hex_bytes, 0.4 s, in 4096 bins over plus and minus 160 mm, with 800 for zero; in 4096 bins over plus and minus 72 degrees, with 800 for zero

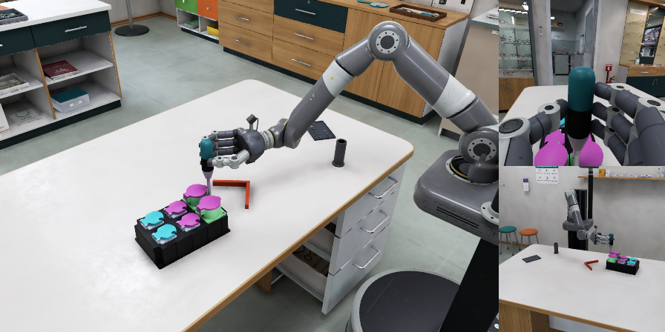R -109 680 1024, -87 0 -50, -50 0 87, 29, tips 0 -30 176, 30 24 178, 0 23 178, -30 23 177. Base. Camera 915, 1 57 82, 100 -1 0

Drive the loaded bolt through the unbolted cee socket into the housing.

80180F7D9800800800E7E800800800800800800800800800800800800800800800
